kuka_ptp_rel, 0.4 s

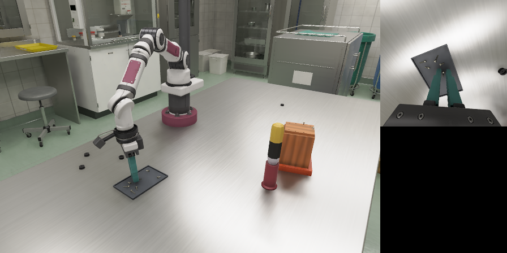R joints 70 61 67 -14 65 -149, 187 -468 21, 3 6 -100, -87 50 0, 12. Camera 745 -935 530, -53 73 -43, 81 59 0

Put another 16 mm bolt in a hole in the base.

PTP_REL {A1 -0.04, A2 0.55, A3 -0.08, A4 0.20, A5 -0.57, A6 0.18}
